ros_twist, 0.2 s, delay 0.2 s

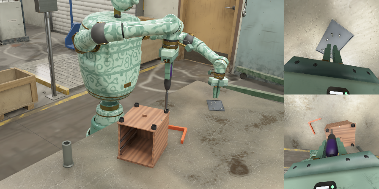R 577 -209 380, 0 0 -100, 34 -94 0, 31. L 523 417 62, 1 -9 -100, 60 80 -7, 8. Base. Camera 1248 -1213 809, -58 71 -40, 77 64 3

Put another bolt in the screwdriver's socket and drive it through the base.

right_twist: {linear: {x: 0.000, y: 0.000, z: 0.000}, angular: {x: 0.00, y: 0.00, z: 0.00}}
right_gripper: {position: 0.021}
left_twist: {linear: {x: 0.001, y: 0.028, z: -0.033}, angular: {x: 0.08, y: 0.04, z: 0.24}}
left_gripper: {position: 0.009}
cmd_vel: {linear: {x: 0.000, y: 0.000}, angular: {z: 0.00}}
